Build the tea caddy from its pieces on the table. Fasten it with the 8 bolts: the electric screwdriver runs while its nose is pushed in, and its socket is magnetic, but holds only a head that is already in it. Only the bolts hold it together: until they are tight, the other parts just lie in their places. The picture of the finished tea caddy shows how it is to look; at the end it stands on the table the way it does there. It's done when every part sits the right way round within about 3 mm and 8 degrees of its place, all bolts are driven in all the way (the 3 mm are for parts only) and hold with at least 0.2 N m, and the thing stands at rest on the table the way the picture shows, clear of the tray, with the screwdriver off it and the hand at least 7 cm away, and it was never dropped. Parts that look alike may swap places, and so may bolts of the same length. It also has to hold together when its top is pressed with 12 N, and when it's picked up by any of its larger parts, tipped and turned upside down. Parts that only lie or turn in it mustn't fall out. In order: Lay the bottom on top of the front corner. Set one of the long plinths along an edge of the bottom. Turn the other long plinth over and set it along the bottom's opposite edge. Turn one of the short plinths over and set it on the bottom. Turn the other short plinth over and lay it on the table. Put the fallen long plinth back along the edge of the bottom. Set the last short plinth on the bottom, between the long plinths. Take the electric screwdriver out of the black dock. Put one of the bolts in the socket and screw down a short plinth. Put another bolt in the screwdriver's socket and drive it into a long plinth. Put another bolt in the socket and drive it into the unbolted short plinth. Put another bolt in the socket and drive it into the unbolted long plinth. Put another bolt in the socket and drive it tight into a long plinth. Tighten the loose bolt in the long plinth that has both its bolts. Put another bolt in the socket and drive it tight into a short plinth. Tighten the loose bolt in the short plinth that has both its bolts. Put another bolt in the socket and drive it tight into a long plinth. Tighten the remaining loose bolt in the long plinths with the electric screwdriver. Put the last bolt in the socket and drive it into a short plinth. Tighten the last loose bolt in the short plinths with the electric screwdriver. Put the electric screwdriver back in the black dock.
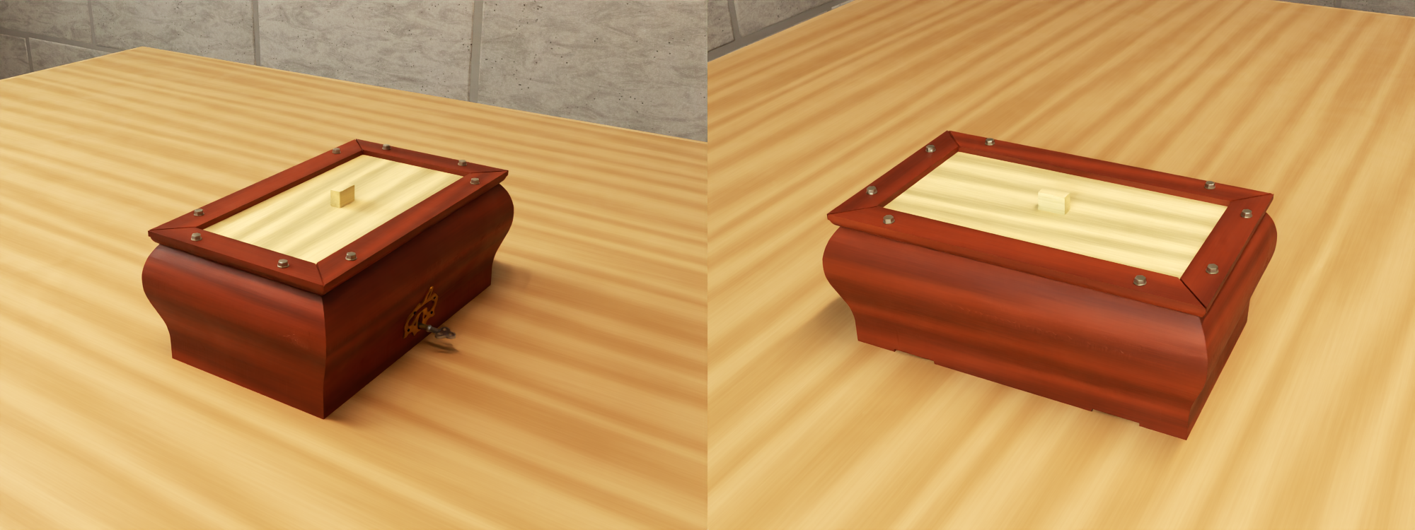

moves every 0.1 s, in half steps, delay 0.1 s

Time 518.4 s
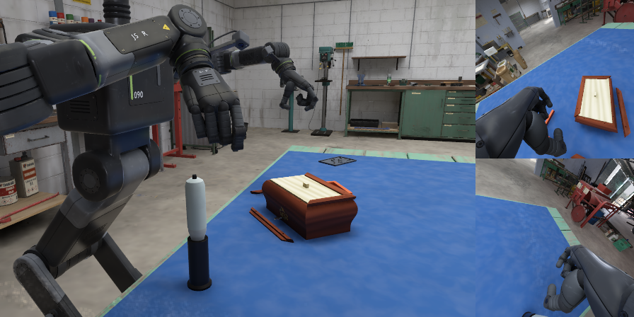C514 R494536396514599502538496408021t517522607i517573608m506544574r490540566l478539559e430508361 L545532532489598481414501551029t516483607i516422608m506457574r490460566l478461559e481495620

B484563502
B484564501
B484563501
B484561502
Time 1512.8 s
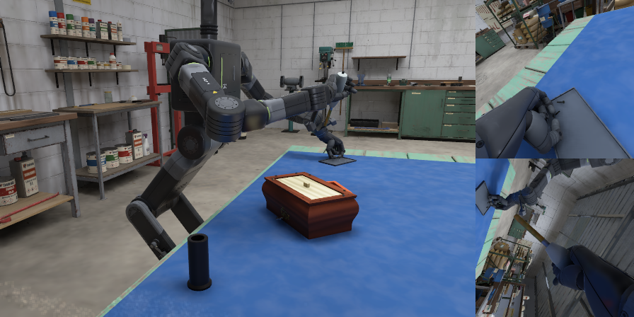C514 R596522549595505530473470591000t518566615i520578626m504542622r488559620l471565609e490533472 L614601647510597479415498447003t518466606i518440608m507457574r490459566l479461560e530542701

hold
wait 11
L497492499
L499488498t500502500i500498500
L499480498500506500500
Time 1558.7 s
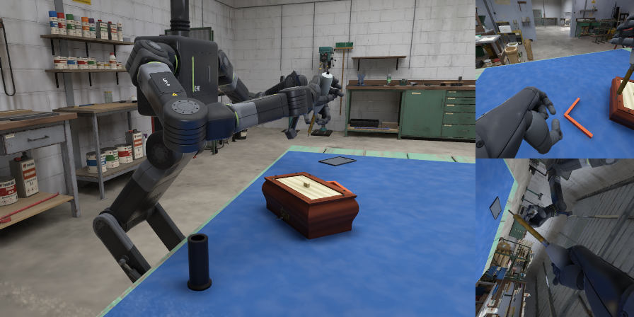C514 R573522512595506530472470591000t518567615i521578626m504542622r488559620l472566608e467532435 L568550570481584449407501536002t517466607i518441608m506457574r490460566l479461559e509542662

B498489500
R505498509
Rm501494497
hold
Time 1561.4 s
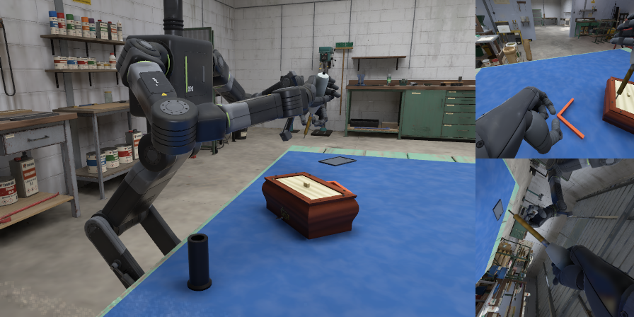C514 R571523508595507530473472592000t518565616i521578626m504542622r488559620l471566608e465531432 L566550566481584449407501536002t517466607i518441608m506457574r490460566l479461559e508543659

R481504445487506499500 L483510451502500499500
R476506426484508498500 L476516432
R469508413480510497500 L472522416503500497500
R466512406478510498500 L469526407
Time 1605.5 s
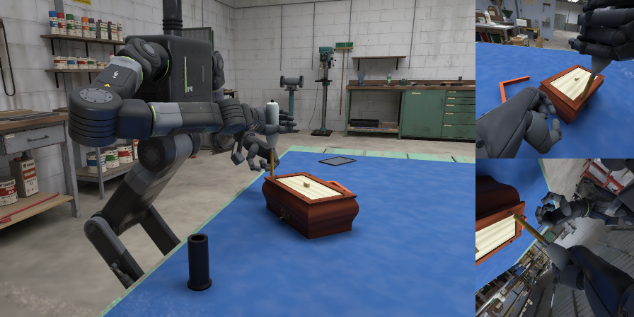C514 R537541492597506522477520595000t518565616i521578626m504542622r488559620l472565608e429524421 L518577514494577436401501511002t517466607i518441608m506457574r490460566l479461559e481576620

Rl499500500
R503500501m501493497
R503502503m501494498
R503504503
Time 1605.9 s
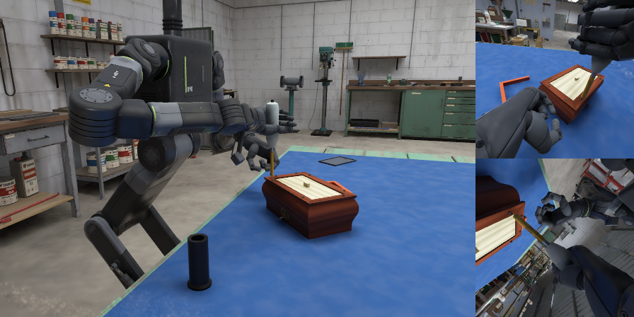C514 R538541492597506522477520595000t518565616i521578626m505543622r488559620l471566609e430525421 L518577514494577436401501511002t517466607i518441608m506457574r490460566l479461559e481576620

R503504501m501493496l501499500
R503504501m502492495
hold
hold
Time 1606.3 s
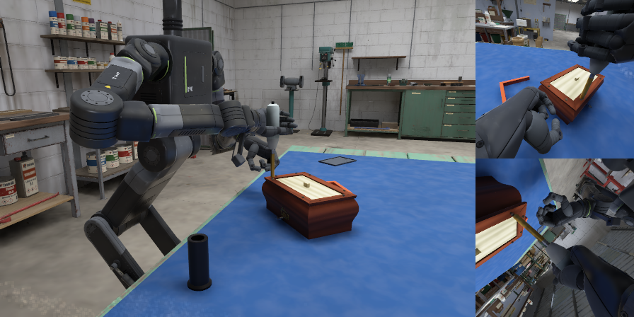C514 R538542492597506522477520595000t518565616i521578626m504542622r488559620l472565609e430526421 L518577514494577436401501511002t517466607i518441608m506457574r490460566l479461559e481576620

Rm501494497
R501500502
hold
R499500503m501493496
hold
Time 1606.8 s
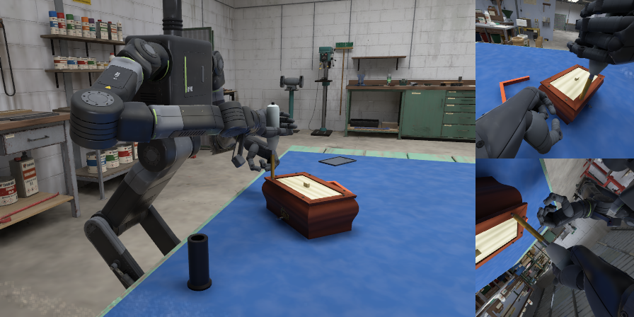C514 R538543492597506522477520595000t518565616i521578626m504542622r488559620l472565608e430526421 L518577514494577436401501511002t517466607i518441608m506457574r490460566l479461559e481576620

R498500501m501493497
R499500498m501494498
R501500497
R504500499m501493496
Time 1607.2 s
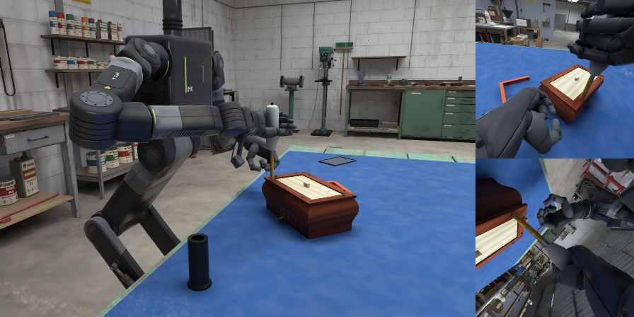C514 R537543492597506522477520595000t518565616i521578626m504543623r488559620l472565608e429526421 L518577514494577436401501511002t517466607i518441608m506457574r490460566l479461559e481576620

R504498500t501520486m502491495
R505498502
Rm501493496
R501498504
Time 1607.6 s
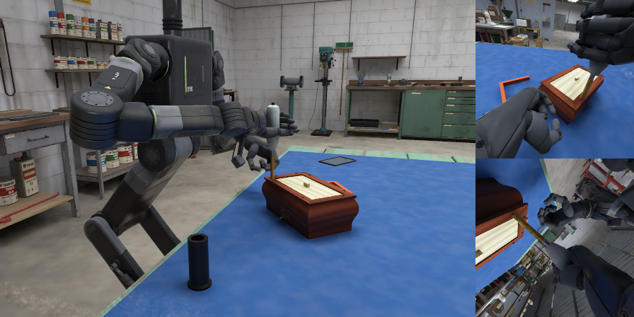C514 R538543492597506522477520595000t518567615i521578626m504542622r488559620l472565608e430526421 L518577514494577436401501511002t517466607i518441608m506457574r490460566l479461559e481576620

R500498504t501518488
hold
R501500502
R500500500
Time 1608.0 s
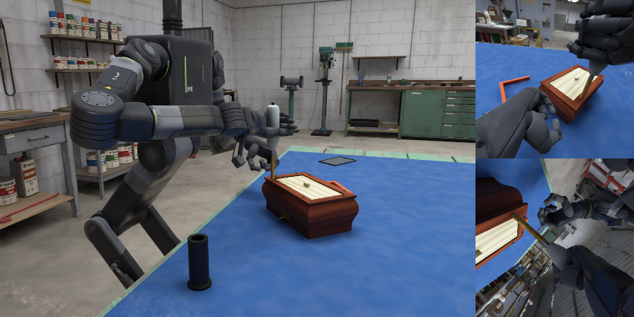C514 R538543492597506522477520595000t518567615i521578626m504542622r488559620l472565608e430526421 L518577514494577436401501511002t517466607i518441608m506457574r490460566l479461559e481576620

hold
hold
hold
hold
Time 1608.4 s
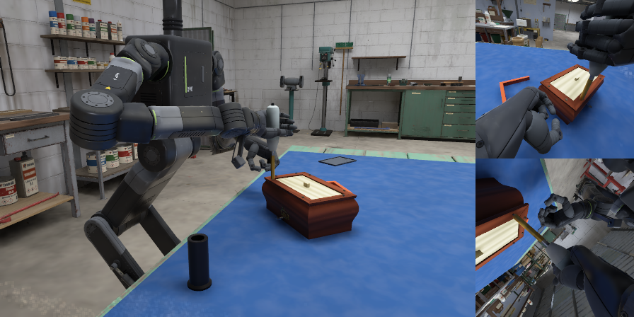C514 R538543492597506522477520595000t518567615i521578626m504542622r488559620l472565608e429526422 L518577514494577436401501511002t517466607i518441608m506457574r490460566l479461559e481576620

hold
hold
Re501494497
hold
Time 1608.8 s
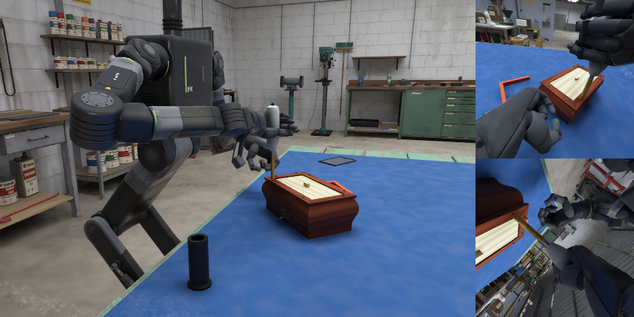C514 R538543492597506522477520595000t518567615i521578626m504542622r488559620l472565608e430526422 L518577514494577436401501511002t517466607i518441608m506457574r490460566l479461559e481576620

hold
hold
hold
Rt502519487
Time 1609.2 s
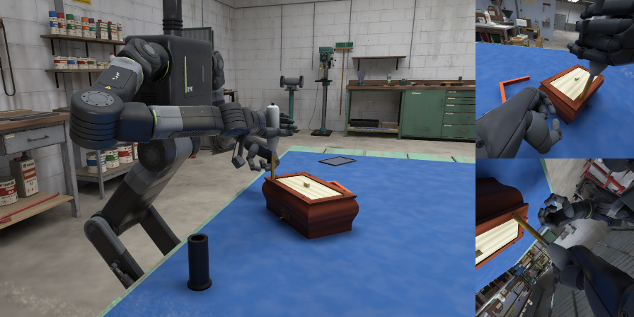C514 R538543492597506522477520595000t518567615i521578626m504542622r488559620l472565608e430526421 L518577514494577436401501511002t517466607i518441608m506457574r490460566l479461559e481576620

hold
hold
hold
hold
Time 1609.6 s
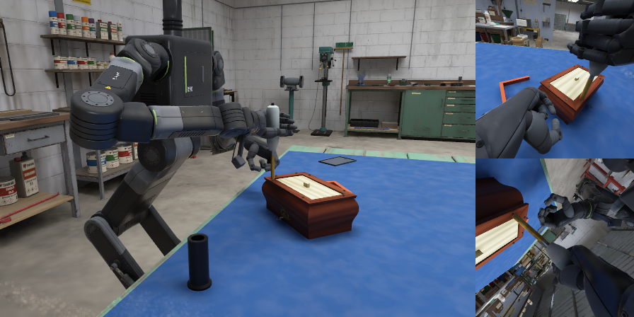C514 R538543492597506522477520595000t518567615i521578626m504542622r488559620l472565608e430526421 L518577514494577436401501511002t517466607i518441608m506457574r490460566l479461559e481576620

hold
hold
hold
hold
hold
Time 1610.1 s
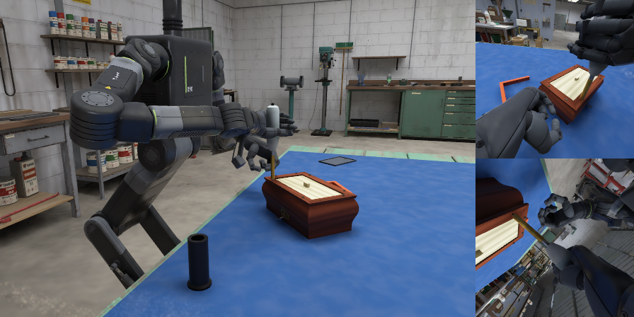C514 R538543492597506522477520595000t518567615i521578626m504542622r488559620l472565608e430526421 L518577514494577436401501511002t517466607i518441608m506457574r490460566l479461559e481576620

hold
hold
hold
hold
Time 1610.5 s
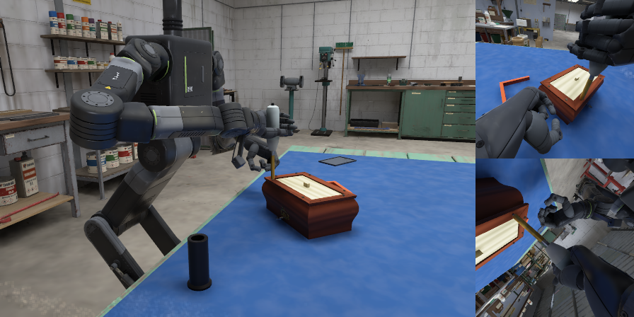C514 R538543492597506522477520595000t518567615i521578626m504542622r488559620l472565608e430526421 L518577514494577436401501511002t517466607i518441608m506457574r490460566l479461559e481576620

hold
hold
hold
hold
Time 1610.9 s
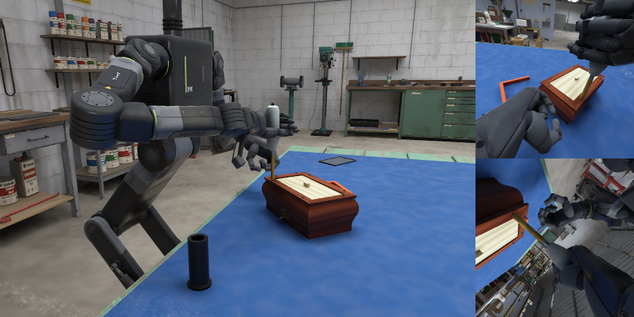C514 R538543492597506522477520595000t518567615i521578626m504542622r488559620l472565608e430526421 L518577514494577436401501511002t517466607i518441608m506457574r490460566l479461559e481576620

hold
hold
hold
R501500502
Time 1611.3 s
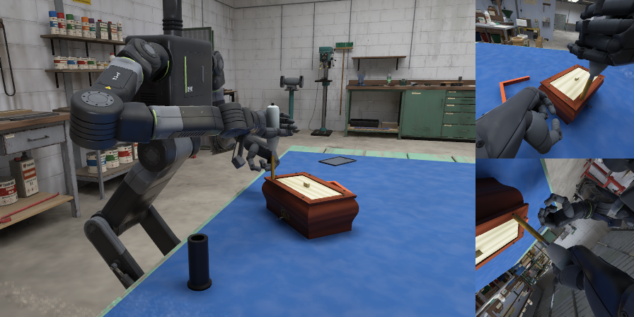C514 R538543492597506522477520595000t518567615i521578626m504542622r488559620l472565608e430526421 L518577514494577436401501511002t517466607i518441608m506457574r490460566l479461559e481576620

R501502502
R503502501
R503502501
R503504501
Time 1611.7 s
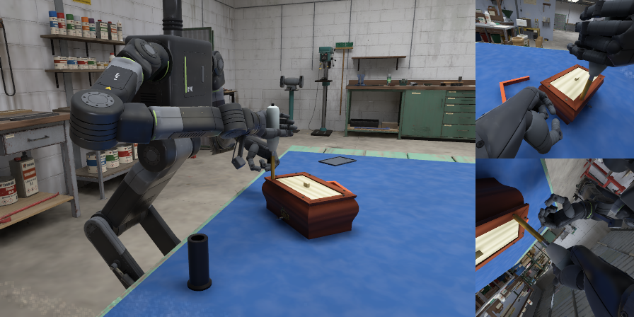C514 R538543492597506522477520595000t518567615i521578626m504542622r488559620l472565608e430526422 L518577514494577436401501511002t517466607i518441608m506457574r490460566l479461559e481576620

R503506501
hold
R501504504
hold
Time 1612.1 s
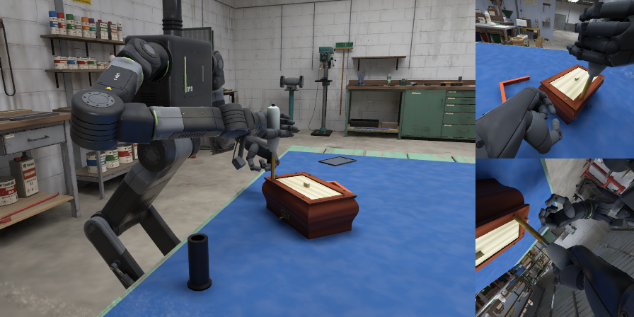C514 R538544492597507522477520595000t518567615i521578626m504542622r488559620l472565608e430526422 L518577514494577436401501511002t517466607i518441608m506457574r490460566l479461559e481576620

hold
R499504503
hold
R499504503
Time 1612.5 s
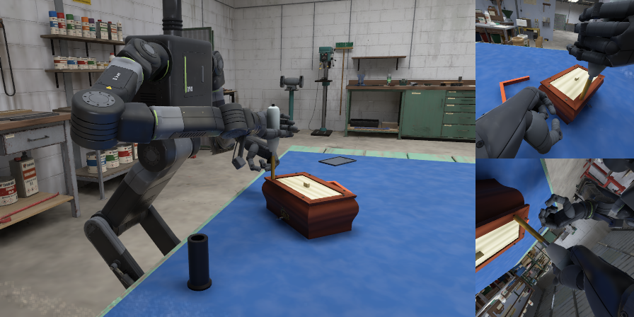C514 R538544492597507522477520595000t518567615i521578626m504542622r488559620l472565608e430526421 L518577514494577436401501511002t517466607i518441608m506457574r490460566l479461559e481576620

R498506501503500501500
R500506500
hold
R503504503
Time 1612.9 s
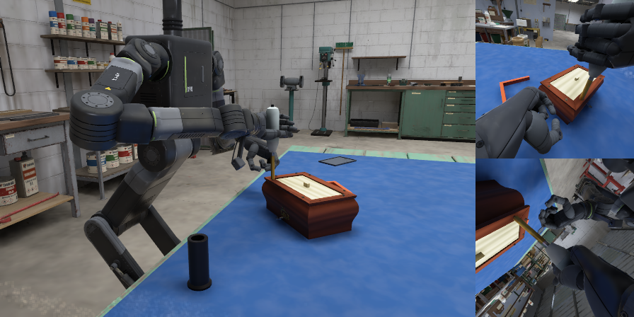C514 R538544492597507523476519595000t518567615i521578626m504542622r488559620l472565608e429527422 L518577514494577436401501511002t517466607i518441608m506457574r490460566l479461559e481576620

hold
hold
hold
hold
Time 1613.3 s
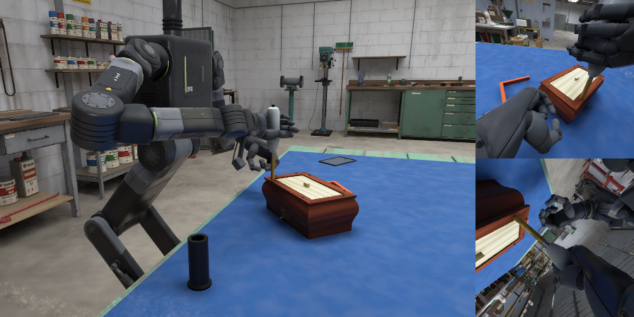C514 R538544492597507523476519595000t518567615i521578626m504542622r488559620l472565608e430527422 L518577514494577436401501511002t517466607i518441608m506457574r490460566l479461559e481576620

hold
R501506502
hold
hold
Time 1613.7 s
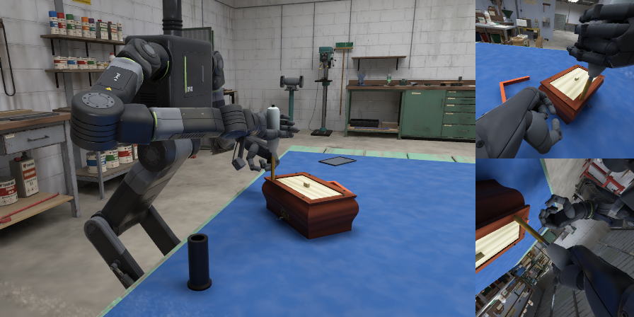C514 R538545492597507523476519595000t518567615i521578626m504542622r488559620l472565608e430527422 L518577514494577436401501511002t517466607i518441608m506457574r490460566l479461559e481576620

hold
R501506504
hold
hold
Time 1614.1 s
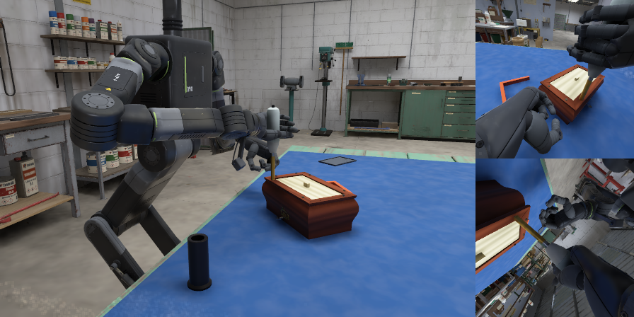C514 R538545492597507523476519595000t518567615i521578626m504542622r488559620l472565608e430527422 L518577514494577436401501511002t517466607i518441608m506457574r490460566l479461559e481576620

hold
R501506502
hold
hold
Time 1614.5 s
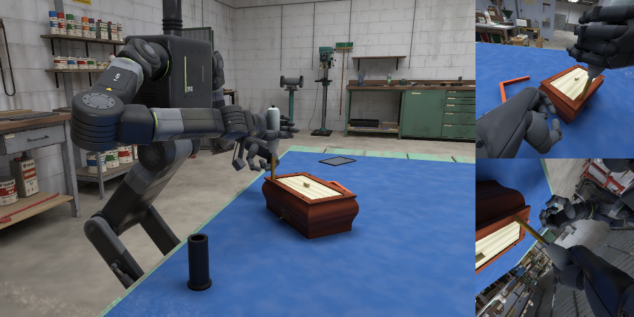C514 R538545492597507523476519595000t518567615i521578626m504542622r488559620l472565608e430527422 L518577514494577436401501511002t517466607i518441608m506457574r490460566l479461559e481576620

R501506502
hold
hold
R501506504
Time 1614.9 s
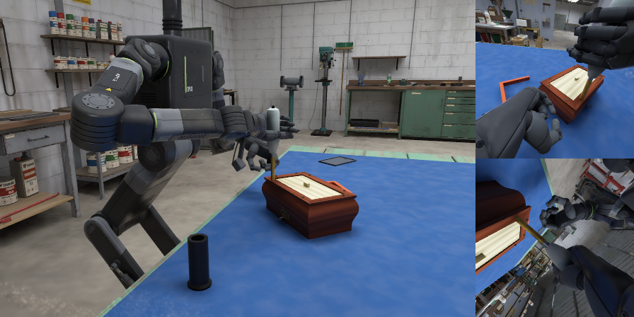C514 R538545492597507523476519595000t518567615i521578626m504542622r488559620l472565608e430527422 L518577514494577436401501511002t517466607i518441608m506457574r490460566l479461559e481576620

hold
hold
hold
hold
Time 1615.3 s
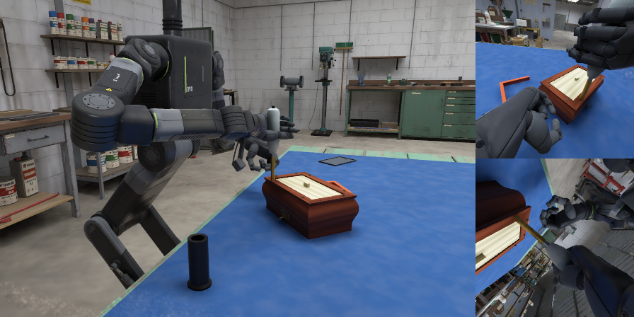C514 R538545492597507523476519595000t518567615i521578626m504542622r488559620l472565608e430527422 L518577514494577436401501511002t517466607i518441608m506457574r490460566l479461559e481576620

hold
hold
hold
hold
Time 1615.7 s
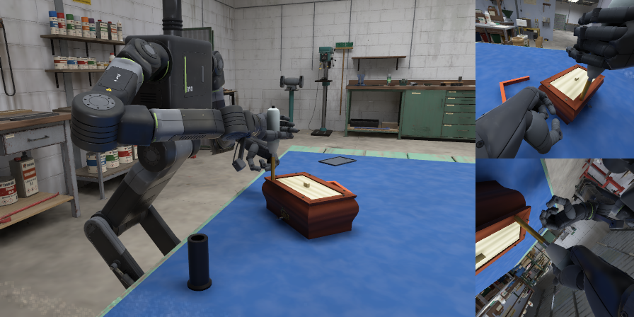C514 R538545492597507523476519595000t518567615i521578626m504542622r488559620l472565608e430527422 L518577514494577436401501511002t517466607i518441608m506457574r490460566l479461559e481576620

hold
hold
hold
hold
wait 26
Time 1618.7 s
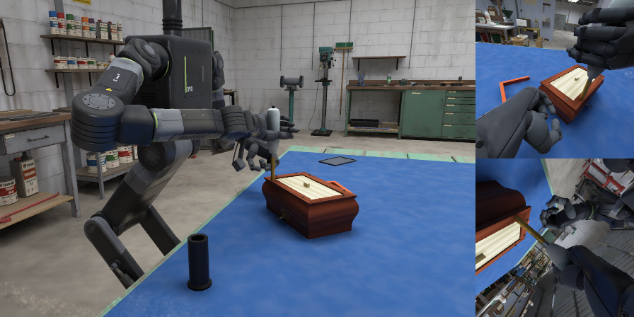C514 R538545492597507523476519595000t518567615i521578626m504542622r488559620l472565608e430527422 L518577514494577436401501511002t517466607i518441608m506457574r490460566l479461559e481576620

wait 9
Rt503519487
hold
hold
R501502502m501493496
R501498502
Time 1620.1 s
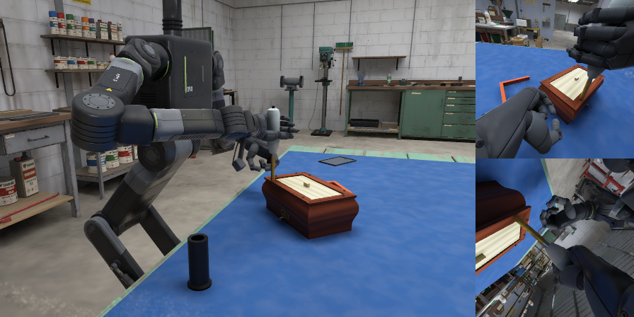C514 R538545492597507523476519595000t518567615i521578626m504542622r488559620l472565608e430527422 L518577514494577436401501511002t517466607i518441608m506457574r490460566l479461559e481576620

R499494503
R499490503
R500486504
R500478504
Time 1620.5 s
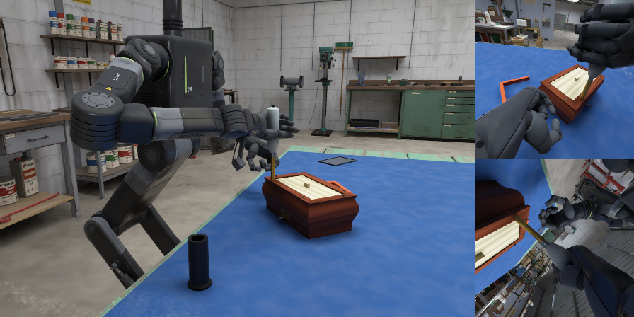C514 R538544492597506523476519595000t519567615i521578626m505542621r488559620l472565608e430526422 L518577514494577436401501511002t517466607i518441608m506457574r490460566l479461559e481576620

R499478503t502518488m501492496
R500480500
R502482499m501493496 L501500502
R504488499m501494497
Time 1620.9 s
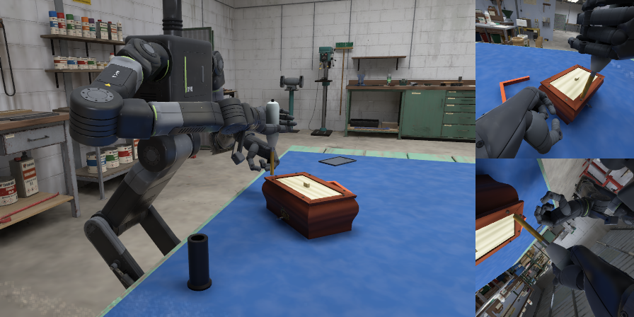C514 R538540492597506523477519595000t519567615i521578626m505542622r488559620l472565608e430524421 L518577514494577436401501511002t517466607i518441608m506457574r490460566l479461559e481576620

R502492499
Rm501493497
Rt501519488m501492496
Rm501493496
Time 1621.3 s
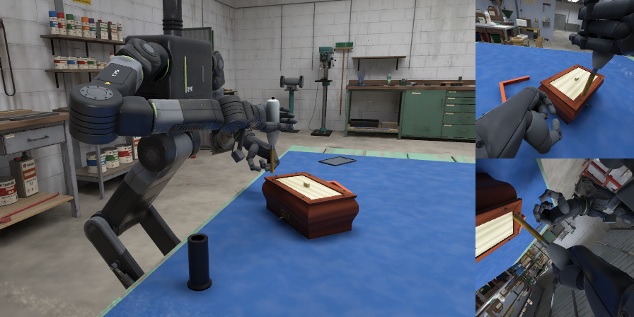C514 R538539492597506523477519595000t518566616i521578626m504542622r488559620l472565608e430523420 L518577514494577436401501511002t517466607i518441608m506457574r490460566l479461559e481576620

hold
Rt502521485
Rm501494497
Rt501521486
Rt501518488m501493496l501500500
hold
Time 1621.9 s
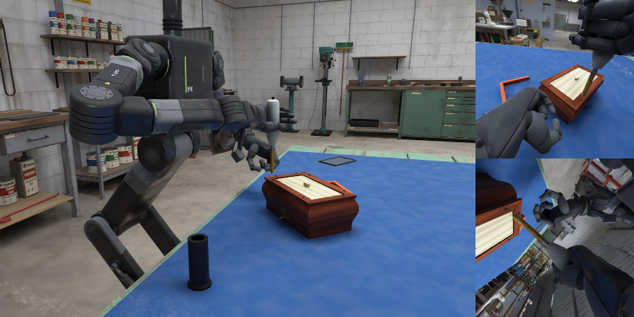C514 R538539492597506523477519595000t518567615i521578626m504542622r488559620l472565608e430523420 L518577514494577436401501511002t517466607i518441608m506457574r490460566l479461559e481576620

hold
Rm501494497
hold
hold
hold
hold
Rl499500500
hold
hold
hold
hold
hold
hold
Rl501499500
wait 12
R503498501
hold
Rm501494497
hold
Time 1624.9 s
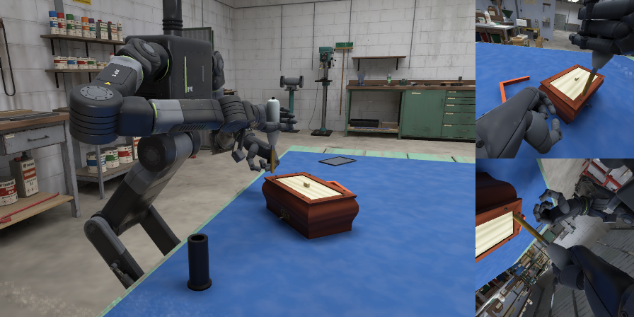C514 R538539492597506523477519595000t518566615i521578626m504543622r488559620l472565609e430523421 L518577514494577436401501511002t517466607i518441608m506457574r490460566l479461559e481576620

hold
hold
Rm501493497
hold
Rm501494497
hold
Rm501493496
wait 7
Rl499500500
hold
hold
hold
Rt501519487l501499500
hold
hold
Rm501493496
hold
hold
Rm501494497
hold
Rm501493497
Rm501492496
Rm501493496
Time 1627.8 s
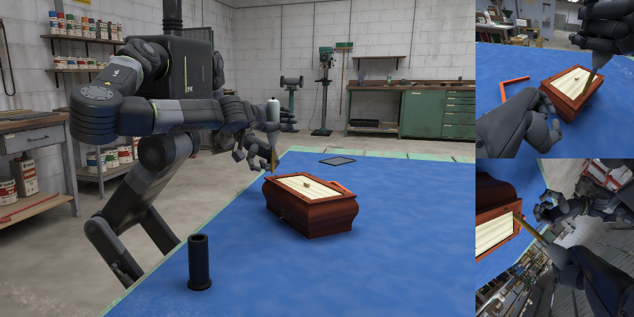C514 R538539492597506523477519595000t518567615i521578626m504542622r488559620l472564609e430523421 L518577514494577436401501511002t517466607i518441608m506457574r490460566l479461559e481576620

Rm501493496
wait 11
L504498505
L508494514502500499500
R501492502 L518488530502502499500
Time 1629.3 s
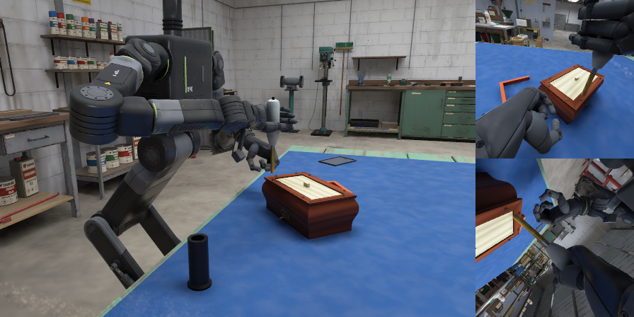C514 R538539492597506523477519595000t518567615i521578626m504542622r488559620l472564609e430523421 L518577515494577436401501511002t517466607i518441608m506457574r490460566l479461559e481576621

R500482500 L529482549504504499500
R503470503l501500500 L545474568506506500500
R512460510503500501500 L558472585508506499500e562456579
R528456523508500503500e541480495 L567472592510506498500
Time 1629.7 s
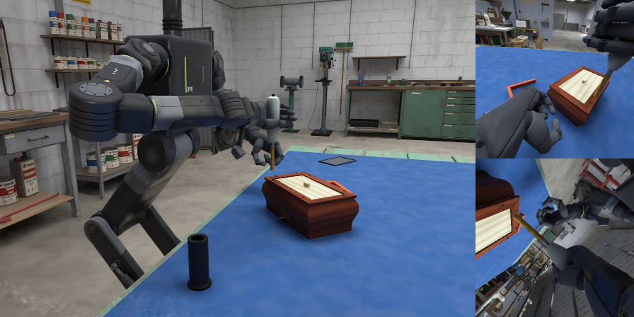C514 R538535492597506522477519595000t518567615i521578626m504542622r488559620l472565609e432520420 L525573525493579439401501514002t517466607i518441608m506457574r490460566l479461559e490571633

R548458535515498507500e565488501 L569470591510508498500
R563466547520498507500 L568468588510508498500
R572474554524498508500 L569468589510508498500
R575480557525498510500 L567468590510508498500
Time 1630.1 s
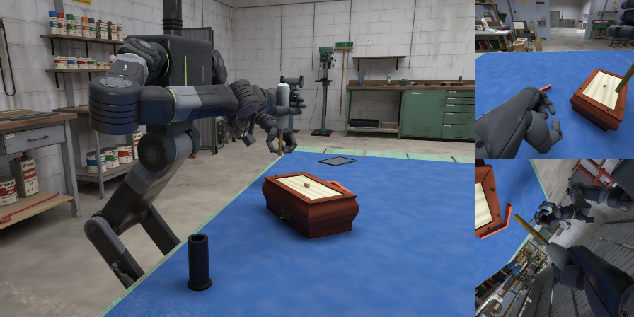C514 R548528500597507524475507597000t518567615i521578626m504542622r488559620l472565609e447520421 L538567544491583445402502519002t517466607i518441608m506457574r490460566l479461559e501555651

R575482555527498509500 L567470592510508498500
R573480556527496509500 L569474591510508498500
R573482558527496509500 L570476593510508498500
R570482555525498510500 L570476593510506498500
